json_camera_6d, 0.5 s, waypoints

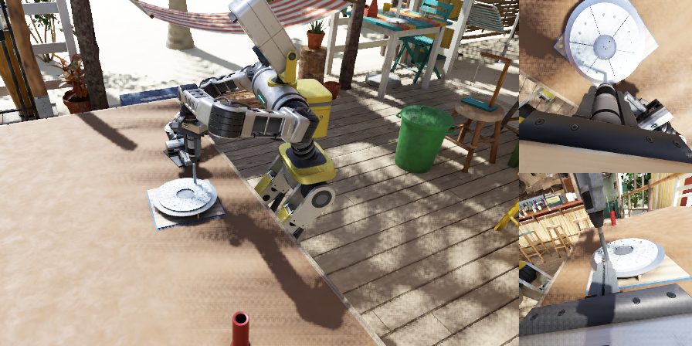R -267 -42 1473, 40 62 -67, -91 20 -36, 2. L -229 -76 1357, -4 83 55, -81 -35 47, 33. Base. Camera 873, 4 -83 -55
{"right": {"position": [-0.267, -0.042, 1.473], "rotation": [0.089, -0.760, -0.644, -0.910, 0.200, -0.362], "gripper": 0.002}, "left": {"position": [-0.229, -0.076, 1.357], "rotation": [-0.584, 0.433, -0.687, -0.811, -0.349, 0.470], "gripper": 0.033}, "base": [0.000, 0.000, 0.000]}

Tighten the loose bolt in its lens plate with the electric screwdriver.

{"right": {"position": [-0.267, -0.042, 1.473], "rotation": [0.089, -0.760, -0.644, -0.910, 0.200, -0.362], "gripper": 0.000}, "left": {"position": [-0.225, -0.083, 1.349], "rotation": [-0.584, 0.433, -0.687, -0.811, -0.348, 0.470], "gripper": 0.023}, "base": [0.000, 0.000, 0.000]}
